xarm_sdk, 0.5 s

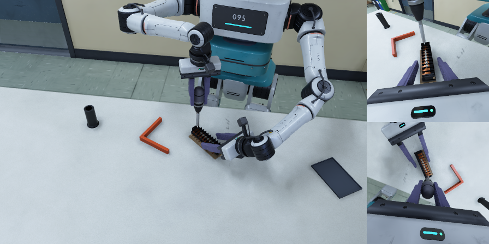R 442 -61 184, 0 1 -100, 47 -88 0, 35. L 479 7 34, -43 -70 -57, -85 52 0, 64. Base. Camera 1307 172 961, -67 -23 -70, -32 95 0
right.set_servo_cartesian([442.0, -61.4, 183.8, -179.8, -0.3, 27.8])
right.set_gripper_position(235)
left.set_servo_cartesian([478.5, 6.8, 34.1, 179.7, -55.2, -121.3])
left.set_gripper_position(427)
base.move(0.0, 0.0, 0.0)

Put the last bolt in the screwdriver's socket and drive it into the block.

right.set_servo_cartesian([441.3, -62.9, 171.0, -179.8, -0.1, 27.8])
right.set_gripper_position(169)
left.set_servo_cartesian([477.8, 3.4, 29.2, 179.7, -55.2, -121.3])
